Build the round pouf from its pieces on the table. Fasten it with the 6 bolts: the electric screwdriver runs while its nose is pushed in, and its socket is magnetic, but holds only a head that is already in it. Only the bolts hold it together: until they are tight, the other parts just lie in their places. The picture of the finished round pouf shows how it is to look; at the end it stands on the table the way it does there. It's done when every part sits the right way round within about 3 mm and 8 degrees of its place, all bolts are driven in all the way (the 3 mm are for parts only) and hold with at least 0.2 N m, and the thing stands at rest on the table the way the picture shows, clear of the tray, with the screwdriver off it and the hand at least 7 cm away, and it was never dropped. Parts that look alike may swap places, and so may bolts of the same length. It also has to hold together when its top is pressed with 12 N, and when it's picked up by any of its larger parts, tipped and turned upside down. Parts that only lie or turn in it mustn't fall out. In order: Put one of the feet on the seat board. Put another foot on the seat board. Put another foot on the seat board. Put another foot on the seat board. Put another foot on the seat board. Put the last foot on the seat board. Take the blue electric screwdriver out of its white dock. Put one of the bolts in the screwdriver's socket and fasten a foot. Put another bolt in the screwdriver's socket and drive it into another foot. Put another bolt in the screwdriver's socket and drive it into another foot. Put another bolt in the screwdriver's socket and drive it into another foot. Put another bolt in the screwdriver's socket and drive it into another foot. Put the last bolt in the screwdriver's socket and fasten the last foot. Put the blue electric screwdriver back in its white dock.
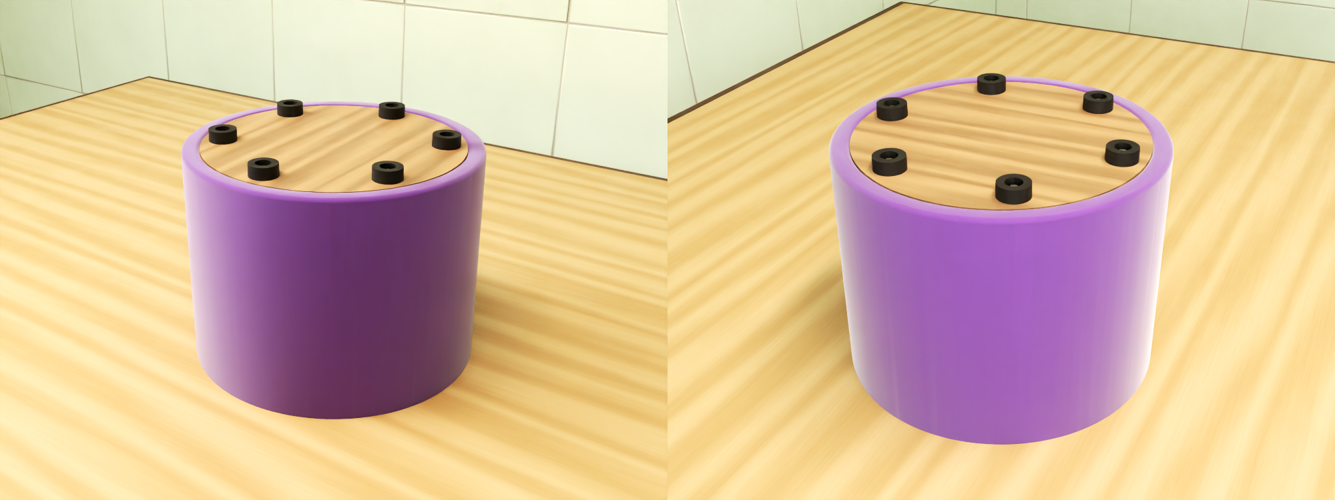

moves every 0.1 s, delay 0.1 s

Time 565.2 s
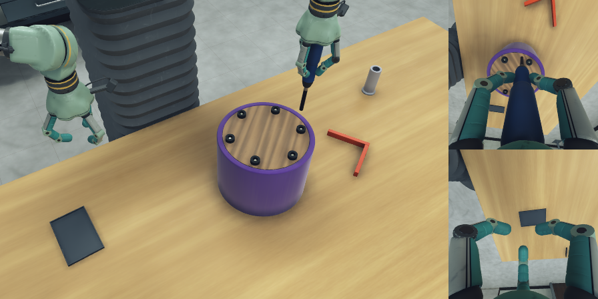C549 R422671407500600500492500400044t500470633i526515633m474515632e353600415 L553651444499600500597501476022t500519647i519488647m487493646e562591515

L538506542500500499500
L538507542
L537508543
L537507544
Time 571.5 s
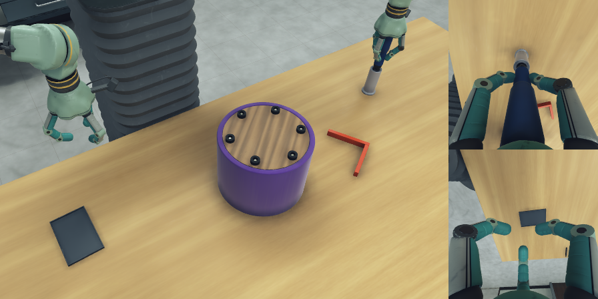C549 R423671407500600500492500400044t500470633i526515633m474515632e353600415 L630704526501600498597499475022t500519647i519488647m487493646e571619559

L498501501
L498502502
L497501501
L497501501
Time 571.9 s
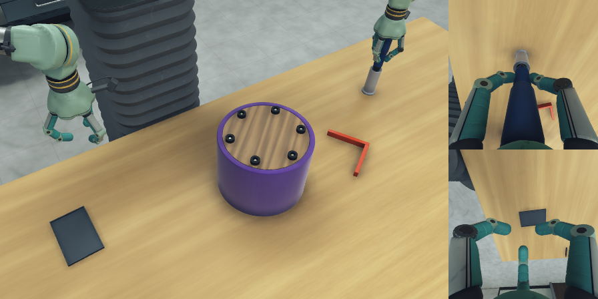C549 R423671407500600500492500400044t500470633i526515633m474515632e353600415 L630705526501600498597499475022t500519647i519488647m487493646e571620559

L497501500
L498502500t501474486
L498502500t501474485
L498502500t501474485
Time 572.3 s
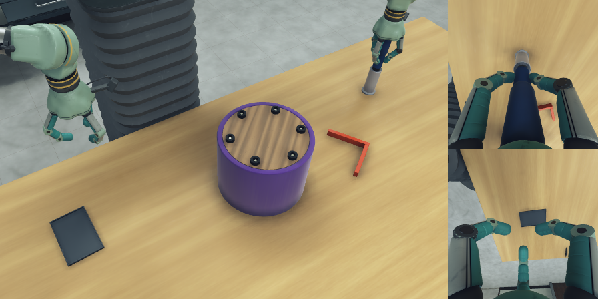C549 R423671407500600500492500400044t500470633i526515633m474515632e353600415 L629707526501600498597498475022t500519647i519488647m487493646e571620558

L498497500t501474485
Lt501474485
Lt501474485
Lt501474485
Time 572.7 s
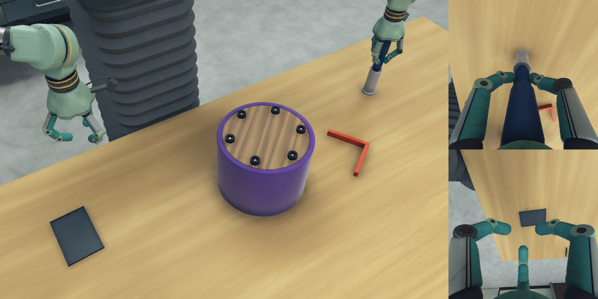C549 R423671407500600500492500400044t500470633i526515633m474515632e353600415 L629707526501600498597498475022t500519647i519488647m487493646e571621558

Lt501474485
Lt501474485
Lt501474485
Lt501476486i471521478m526515480
Lt501477487i472520479m525514481
Lt500488495i485511492m514508492
L498498500t500499500i499500500m501500500
Lt500501500i501499500m499499500
Lt500502500i502499500m498499500
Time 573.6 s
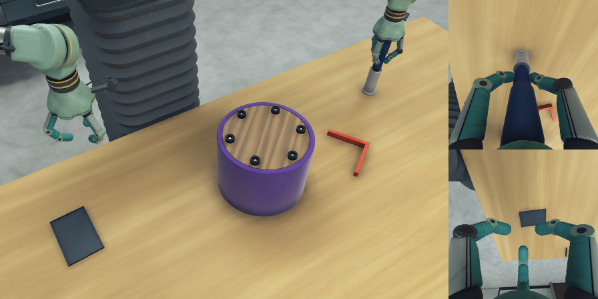C549 R423671407500600500492500400044t500470633i526515633m474515632e353600415 L629706526501600498597499475025t500520648i521487648m486492647e571620558

Lt500503499i502499499m497499499
L498499501
hold
Li499501500m497498500
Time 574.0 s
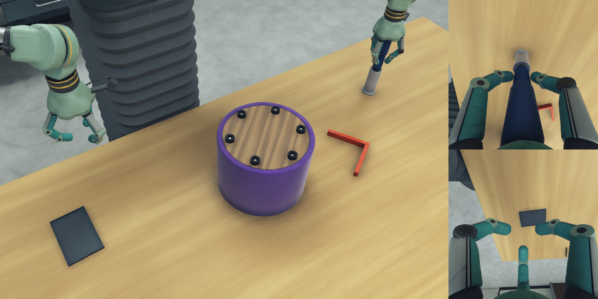C549 R422671407500600500492500400044t500470633i526515633m474515632e353600415 L629706526501600498597498475030t500524647i523485647m484491646e571621558

Lt500508500i506497500m490494501
Lt500510500i507497500m488492501
hold
Lt500504500
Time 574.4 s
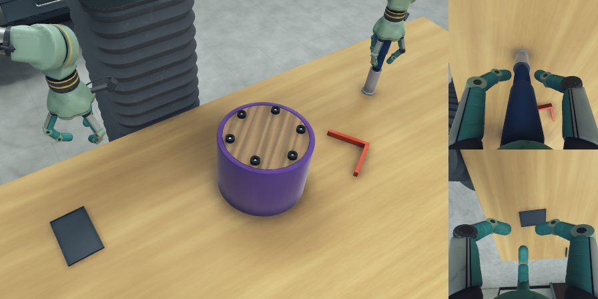C549 R423671407500600500492500400044t500470633i526515633m474515632e353600415 L629706526501600498597498475044t500530647i527484647m476486647e571620558

hold
hold
L499495501t500507500i506497500m493496500
L499489501
L499479501t500506500i505497500
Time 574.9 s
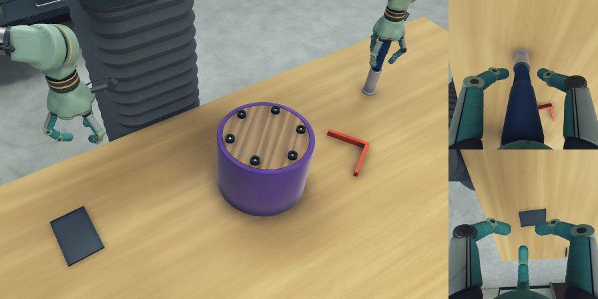C549 R423671407500600500492500400044t500470633i526515633m474515632e353600415 L629706526501600498597499475059t500538647i532481647m468481647e571620558

L499469502t500504500i504498500m496498500
L499460502
L498455502
L497453501
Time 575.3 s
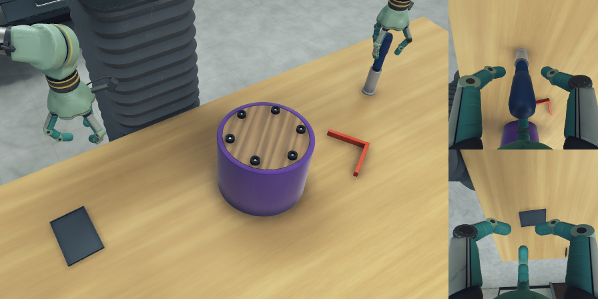C549 R423671407500600500492500400044t500470633i526515633m474515632e353600415 L630695527501600498597498475070t500543647i537479647m463479647e571615562

L497452502
L497454501
L498458501
L498465500
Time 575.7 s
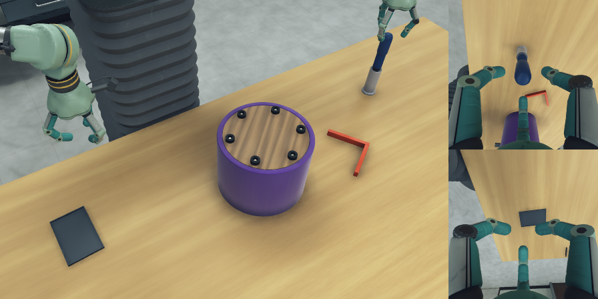C549 R423671407500600500492500400044t500470633i526515633m474515632e353600415 L629679527501600498597498475070t500543647i537479647m463478647e571607567

L498475500
L498484499
hold
hold
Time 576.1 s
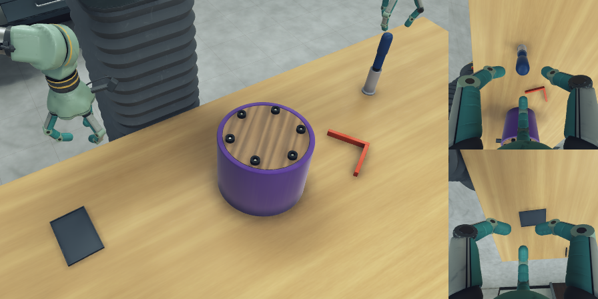C549 R423671407500600500492500400044t500470633i526515633m474515632e353600415 L630672527501600498597498475070t500543647i537479647m463478647e571604569

hold
hold
hold
hold
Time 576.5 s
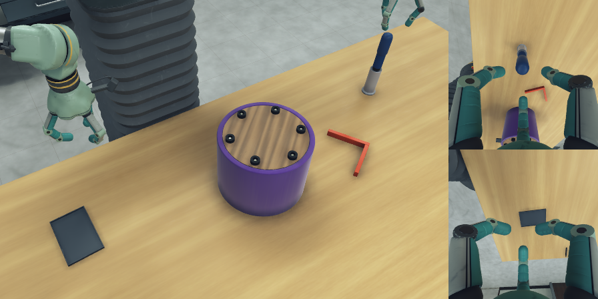C549 R423671407500600500492500400044t500470633i526515633m474515632e353600415 L630671527501600498597499475070t500543647i537479647m463478647e571603568

hold
hold
hold
hold
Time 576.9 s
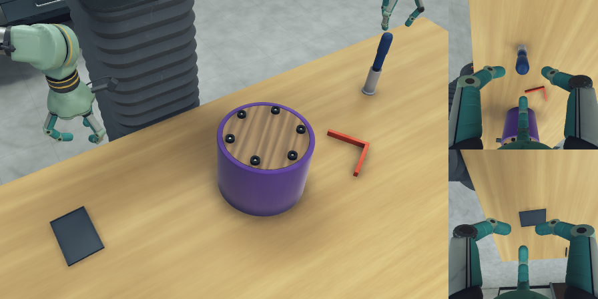C549 R423671407500600500492500400044t500470633i526515633m474515632e353600415 L630671527501600498597499475070t500543647i537479647m463478647e571604568

done
